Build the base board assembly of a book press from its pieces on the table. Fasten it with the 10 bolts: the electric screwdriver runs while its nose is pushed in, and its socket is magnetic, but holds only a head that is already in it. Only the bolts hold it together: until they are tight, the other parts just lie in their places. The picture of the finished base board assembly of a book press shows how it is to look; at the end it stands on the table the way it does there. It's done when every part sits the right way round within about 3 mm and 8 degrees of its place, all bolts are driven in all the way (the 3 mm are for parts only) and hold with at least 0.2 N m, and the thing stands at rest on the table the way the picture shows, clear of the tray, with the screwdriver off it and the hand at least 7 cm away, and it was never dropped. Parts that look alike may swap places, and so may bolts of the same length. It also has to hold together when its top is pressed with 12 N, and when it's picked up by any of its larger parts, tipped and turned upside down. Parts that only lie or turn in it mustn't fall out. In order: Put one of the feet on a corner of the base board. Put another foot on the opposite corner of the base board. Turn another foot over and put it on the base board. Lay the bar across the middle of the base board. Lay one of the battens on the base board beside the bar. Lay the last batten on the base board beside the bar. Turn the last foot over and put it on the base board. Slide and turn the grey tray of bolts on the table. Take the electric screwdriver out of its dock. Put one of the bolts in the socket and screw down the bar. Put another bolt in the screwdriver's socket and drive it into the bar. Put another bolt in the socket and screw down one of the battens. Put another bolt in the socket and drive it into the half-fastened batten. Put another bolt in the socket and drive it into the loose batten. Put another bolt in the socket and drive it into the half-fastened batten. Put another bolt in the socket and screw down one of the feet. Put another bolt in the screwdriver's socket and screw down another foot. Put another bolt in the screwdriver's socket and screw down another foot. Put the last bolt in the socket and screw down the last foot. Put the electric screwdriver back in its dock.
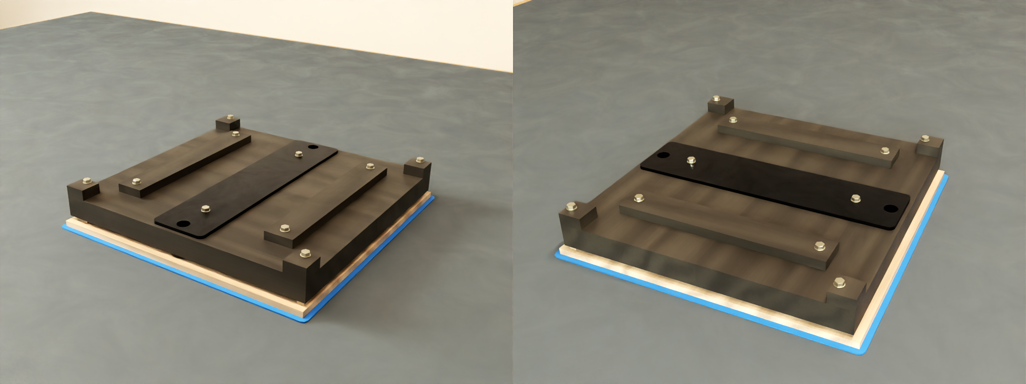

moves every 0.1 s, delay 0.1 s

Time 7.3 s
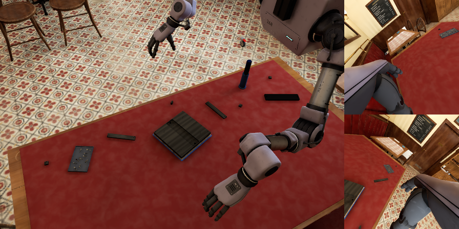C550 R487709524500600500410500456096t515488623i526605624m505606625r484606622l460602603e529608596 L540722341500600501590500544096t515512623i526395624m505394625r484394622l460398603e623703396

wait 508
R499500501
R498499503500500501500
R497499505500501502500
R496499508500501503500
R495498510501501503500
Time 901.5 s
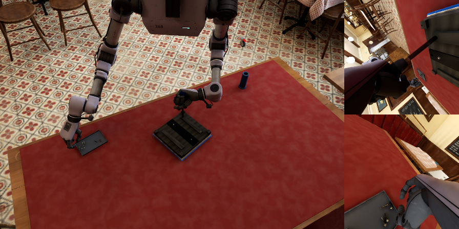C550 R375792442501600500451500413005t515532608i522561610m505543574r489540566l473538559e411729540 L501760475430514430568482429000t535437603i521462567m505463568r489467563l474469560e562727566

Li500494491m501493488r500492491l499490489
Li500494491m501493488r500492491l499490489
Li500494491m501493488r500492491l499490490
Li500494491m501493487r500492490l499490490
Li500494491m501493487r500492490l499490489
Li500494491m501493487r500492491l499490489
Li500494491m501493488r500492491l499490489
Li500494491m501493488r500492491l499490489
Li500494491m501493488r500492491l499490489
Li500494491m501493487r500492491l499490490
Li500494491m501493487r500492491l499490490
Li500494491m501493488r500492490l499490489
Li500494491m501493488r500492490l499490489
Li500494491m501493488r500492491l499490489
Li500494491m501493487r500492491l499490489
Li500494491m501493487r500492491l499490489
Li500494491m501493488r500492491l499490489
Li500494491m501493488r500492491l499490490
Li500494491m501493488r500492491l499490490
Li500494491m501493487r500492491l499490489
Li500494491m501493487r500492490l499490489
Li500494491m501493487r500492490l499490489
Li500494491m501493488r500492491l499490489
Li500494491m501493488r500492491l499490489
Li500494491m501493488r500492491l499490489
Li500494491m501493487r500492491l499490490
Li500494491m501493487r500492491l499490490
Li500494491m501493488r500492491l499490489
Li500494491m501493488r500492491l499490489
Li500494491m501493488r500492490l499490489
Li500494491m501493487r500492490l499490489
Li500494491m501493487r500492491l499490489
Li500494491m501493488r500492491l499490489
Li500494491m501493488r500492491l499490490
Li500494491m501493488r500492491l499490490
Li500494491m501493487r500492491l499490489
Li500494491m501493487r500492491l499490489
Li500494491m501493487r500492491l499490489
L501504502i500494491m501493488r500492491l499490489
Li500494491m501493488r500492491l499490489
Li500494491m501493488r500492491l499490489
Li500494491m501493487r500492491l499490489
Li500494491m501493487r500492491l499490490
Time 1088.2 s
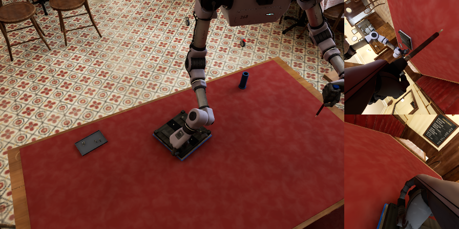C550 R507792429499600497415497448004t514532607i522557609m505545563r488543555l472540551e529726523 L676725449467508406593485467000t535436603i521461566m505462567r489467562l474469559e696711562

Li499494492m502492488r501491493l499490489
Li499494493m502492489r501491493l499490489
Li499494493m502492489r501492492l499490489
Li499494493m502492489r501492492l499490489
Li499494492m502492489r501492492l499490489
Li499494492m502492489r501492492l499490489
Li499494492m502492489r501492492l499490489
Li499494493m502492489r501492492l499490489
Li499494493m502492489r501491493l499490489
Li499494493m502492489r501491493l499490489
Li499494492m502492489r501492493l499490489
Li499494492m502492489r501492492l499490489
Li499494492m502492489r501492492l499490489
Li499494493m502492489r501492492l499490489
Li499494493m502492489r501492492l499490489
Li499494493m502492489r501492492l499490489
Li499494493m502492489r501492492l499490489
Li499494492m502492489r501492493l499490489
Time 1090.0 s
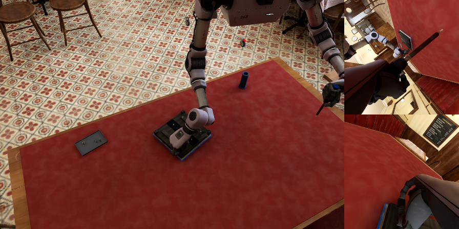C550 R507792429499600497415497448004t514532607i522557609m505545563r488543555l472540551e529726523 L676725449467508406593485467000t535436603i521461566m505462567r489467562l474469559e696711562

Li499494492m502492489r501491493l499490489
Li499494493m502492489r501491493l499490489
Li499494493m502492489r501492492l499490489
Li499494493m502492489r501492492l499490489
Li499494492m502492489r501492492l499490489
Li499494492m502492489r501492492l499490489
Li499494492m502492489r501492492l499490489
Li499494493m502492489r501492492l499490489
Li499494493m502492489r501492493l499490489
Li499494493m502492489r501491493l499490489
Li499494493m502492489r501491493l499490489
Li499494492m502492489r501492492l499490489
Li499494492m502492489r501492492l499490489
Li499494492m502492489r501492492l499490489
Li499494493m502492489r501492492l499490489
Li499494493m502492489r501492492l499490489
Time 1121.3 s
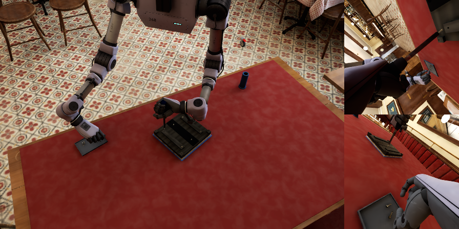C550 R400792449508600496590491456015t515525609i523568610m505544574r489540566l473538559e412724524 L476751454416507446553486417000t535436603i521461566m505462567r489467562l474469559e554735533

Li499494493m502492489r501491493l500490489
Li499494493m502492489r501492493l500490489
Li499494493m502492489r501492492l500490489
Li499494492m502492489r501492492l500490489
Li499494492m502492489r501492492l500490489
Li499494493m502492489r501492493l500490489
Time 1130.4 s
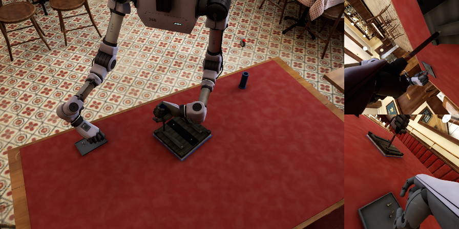C550 R400793449507600496590491457015t515525609i523568610m505544574r489540566l473538559e412724524 L475755453416507446553486416000t535436603i521461566m505462567r489467563l474469559e552736531

L500505500i499494492m502492489r501492492l500490489
L500505500i499494492m502492489r501492492l500490489
Li499494493m502492489r501492493l500490489
L501503501i499494493m502492489r501492493l500490489
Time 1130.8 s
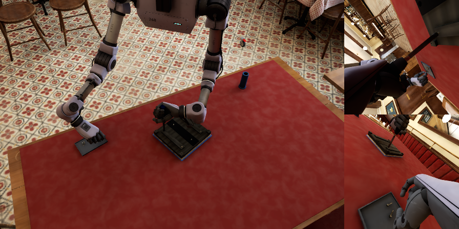C550 R400793449507600496590492457015t515525609i523568610m505544574r489540566l473538559e412724524 L475757453416508446553486416000t535436603i521461566m505462567r489467562l474469559e552736531

L501503501i499494493m502492489r501492493l500490489
Li499494492m502492489r501492492l500490489
Li499494492m502492489r501492492l500490489
L501504501i499494492m502492489r501492492l500490489
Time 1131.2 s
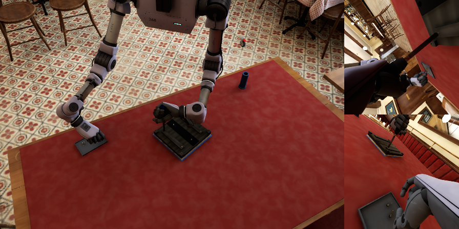C550 R400793449507600496590491457015t515525609i523568610m505544574r489540566l473538559e412724524 L475757453416508446553486416000t535436603i521461566m505462567r489467562l474469559e552736531

L501505501i499494493m502492489r501492493l500490488
Li499494493m502492489r501492493l500491488
Li499494493m502492489r501492493l500490489
Li499494493m502492489r501492493l500490489
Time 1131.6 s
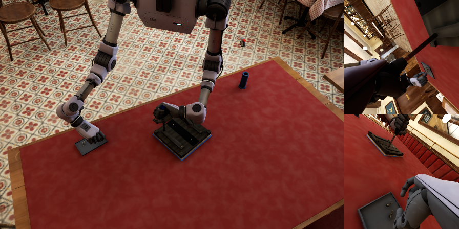C550 R400793449507600496590491457015t515525609i523568610m505544574r489540566l473538559e412724524 L475757453416508446553486416000t535436603i521461566m505462567r489467562l474469559e552736531

Li499494493m502492489r501492493l500490489
L501504501i499494492m502492489r501492493l500490489
Li499494492m502492489r501492493l500490489
Li499494493m502492489r501492493l500490489
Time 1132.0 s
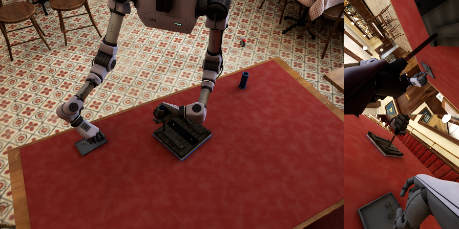C550 R400793449507600496590491457015t515525609i523568610m505544574r489540566l473538559e412724524 L475757453417508446553486416000t535436603i521461566m505462567r489467562l474469559e552736531

Li499494493m502492489r501492493l500490489
L501504502i499494493m502492489r501492493l500490489
Li499494493m502492489r501492492l500490489
Li499494493m502492489r501492492l500490489
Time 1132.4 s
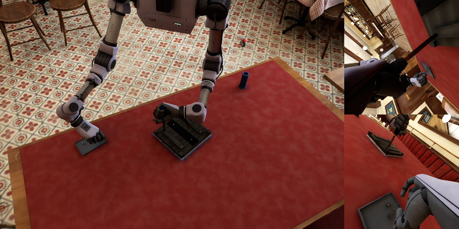C550 R400793449507600496590491457015t515525609i523568610m505544574r489540566l473538559e412724524 L475757453417508446553486416000t535436603i521461566m505462567r489467562l474469559e552736531

L501504501i499494493m502492489r501492493l500490489
Li499494492m502492489r501491493l500490489
L501504501i499494493m502492489r501491493l500490489
Li499494493m502492489r501492493l500490489
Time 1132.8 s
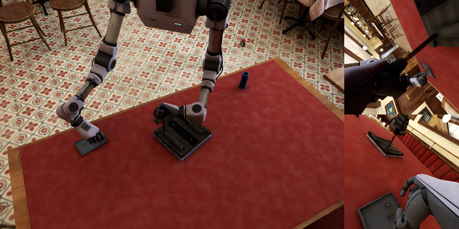C550 R400793449507600496590491457015t515525609i523568610m505544574r489540566l473538559e412724524 L475758453417508446553486416000t535436603i521461566m505462567r489467562l474469559e552736531

Li499494493m502492489r501492492l500490489
L501504502i499494492m502492489r501492492l500490489
Li499494492m502492489r501492493l500490489
Li499494493m502492489r501491493l500490489
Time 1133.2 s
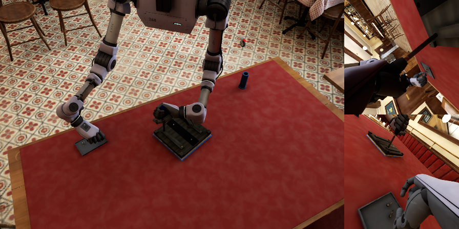C550 R400793449507600496590491457015t515525609i523568610m505544574r489540566l473538559e412724524 L475758453417508446553486416000t535436603i521461566m505462567r489467562l474469559e552736531

L501504501i499494493m502492489r501491493l500490489
Li499494493m502492489r501492493l500490489
Li499494493m502492489r501492492l500490489
Li499494492m502492489r501492492l500490489
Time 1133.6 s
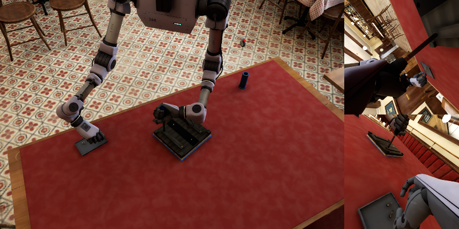C550 R400793449507600496590491457015t515525609i523568610m505544574r489540566l473538559e412724524 L475758453417508446553486416000t535436603i521461566m505462567r489467563l474469559e552736531

L501504502i499494492m502492489r501492492l500490489
Li499494493m502492489r501491493l500490489
L501504501i499494493m502492489r501491493l500490489
Li499494493m502492489r501491493l500490489
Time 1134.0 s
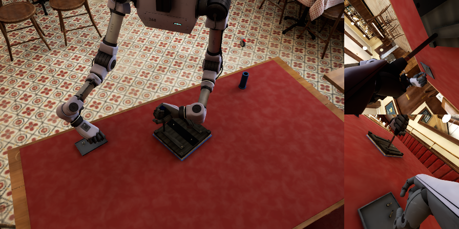C550 R400793449507600496590491457015t515525609i523568610m505544574r489540566l473538559e412724524 L475758453417508446553486416000t535436603i521461566m505462567r489467562l474469559e552736531

Li499494493m502492489r501492492l500490489
Li499494493m502492489r501492492l500490489
L501504501i499494492m502492489r501492492l500490489
Li499494492m502492489r501491493l500490489
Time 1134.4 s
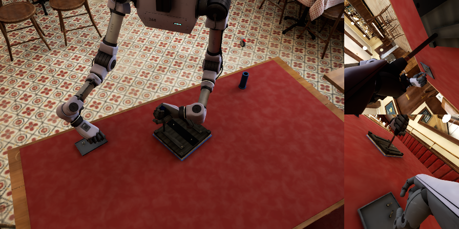C550 R400793449507600496590491457015t515525609i523568610m505544574r489540566l473538559e412724524 L475758453417508446553486416000t535436603i521461566m505462567r489467562l474469559e552736531

Li499494493m502492489r501491493l500490489
Li499494493m502492489r501491493l500490489
L501504502i499494493m502492489r501492493l500490489
Li499494493m502492490r501492492l500490489
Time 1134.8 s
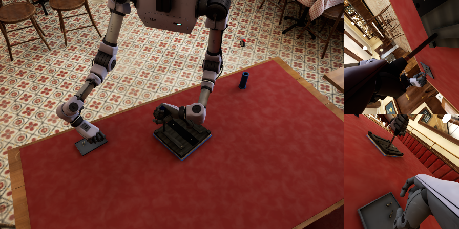C550 R400793449507600496590491457015t515525609i523568610m505544574r489540566l473538559e412724524 L475758453417508445553486416000t535436603i521461566m505462567r489467563l474469559e552736531

Li499494492m502492490r501492492l500490489
Li499494492m502492489r501492492l500490489
L501504501i499494493m502492489r501491493l500490489
Li499494493m502492489r501491493l500490489
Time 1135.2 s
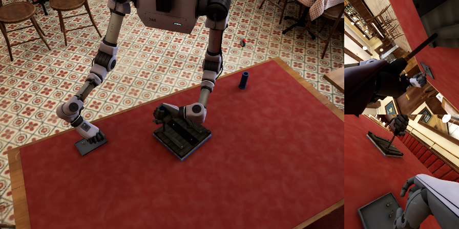C550 R400793449507600496590491457015t515525609i523568610m505544574r489540566l473538559e412724524 L475758453417508446553486416000t535436603i521461566m505462567r489467562l474469559e552736531

Li499494493m502492489r501491493l500490489
Li499494492m502492489r501492492l500490489
Li499494492m502492489r501492492l500490489
L501504501i499494493m502492489r501492492l500490489
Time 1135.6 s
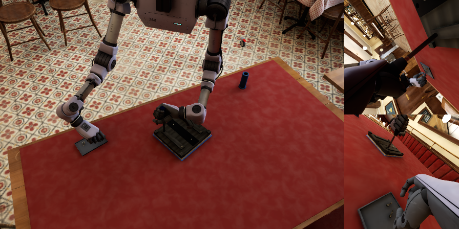C550 R400793449507600496590491457015t515525609i523568610m505544574r489540566l473538559e412724524 L475759453417508446553486416000t535436603i521461566m505462567r489467562l474469559e552736531

Li499494493m502492489r501491493l500490489
Li499493493m502492490r501491493l500490490
Li499494493m502492490r501491493l500490490
Li499494493m502492490r501492493l500490489
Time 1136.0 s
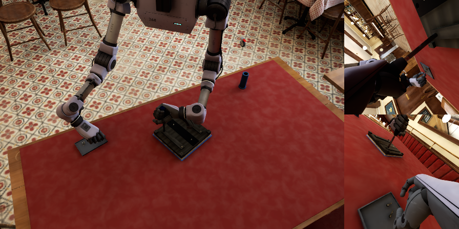C550 R400793449507600496590491457015t515525609i523568610m505544574r489540566l473538559e412724524 L475759453417508445553486417000t535436603i521461566m505462567r489467562l474469559e552736531

Li499494492m502492489r501492493l500490489
Li499494492m502492489r501492492l500490489
Li499494492m502492489r501492492l500490489
Li499494492m502492489r501492492l500490489
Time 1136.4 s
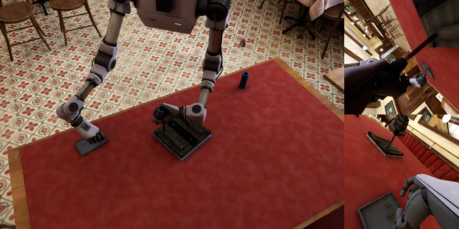C550 R400793449507600496590491457015t515525609i523568610m505544574r489540566l473538559e412724524 L474759453417508445553486416000t535436603i521461566m505462567r489467562l474469559e552736531

Li499494492m502492489r501492493l500490489
Li499494492m502492489r501492493l500490489
Li499494492m502492489r501492493l500490489
Li499494492m502492489r501492492l500490489
Li499494492m502492489r501492492l500490489
Li499494492m502492489r501492492l500490489
Li499494493m502492489r501492493l500490489
Li499494493m502492489r501492493l500490489
Li499494492m502492489r501492493l500490489
Li499494492m502492489r501492493l500490489
Li499494492m502492489r501492493l500490489
Li499494492m502492489r501492492l500490489
Li499494492m502492489r501492492l500490489
Li499494492m502492489r501492492l500490489
Li499494492m502492489r501492493l500490489
Li499494492m502492489r501492493l500490489
Li499494492m502492489r501492493l500490489
Li499494492m502492489r501492493l500490489
Li499494492m502492489r501492492l500490489
Li499494492m502492489r501492492l500490489
Li499494492m502492489r501492492l500490488
Li499494492m502492489r501492493l500490488
Li499494493m502492489r501492493l500490489
Li499494493m502492489r501491493l500490489
Li499494492m502492489r501492493l500490489
Li499494492m502492489r501492493l500490489
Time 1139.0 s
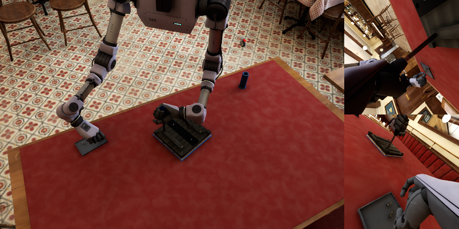C550 R400793449507600496590491457015t515525609i523568610m505544574r489540566l473538559e412724524 L474759453417508446553486416000t535436603i521461566m505462567r489467562l474469559e552736531

Li499494492m502492489r501492492l500490489
Li499494492m502492489r501492492l500490489
Li499494492m502492489r501492492l500490489
Li499494493m502492489r501492493l500490489
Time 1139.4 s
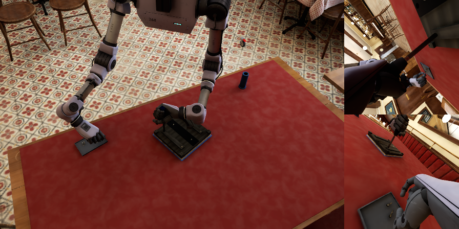C550 R400793449507600496590491457015t515525609i523568610m505544574r489540566l473538559e412724524 L474759453417508446553486416000t535436603i521461566m505462567r489467562l474469559e552736531

Li499494493m502492489r501491493l500490489
Li499494492m502492489r501491493l500490489
Li499494492m502492489r501492493l500490489
Li499494492m502492489r501492492l500490489
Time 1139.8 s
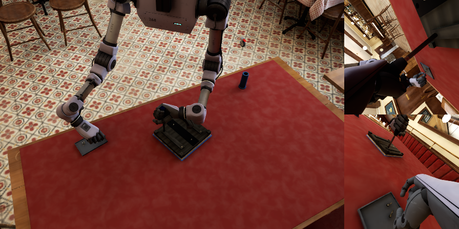C550 R400793449507600496590491457015t515525609i523568610m505544574r489540566l473538559e412724524 L475759453417508446553486416000t535436603i521461566m505462567r489467563l474469559e552736531

Li499494492m502492489r501492492l500490489
Li499494492m502492489r501492492l500490489
Li499494493m502492489r501492493l500490489
Li499494493m502492489r501491493l500490489
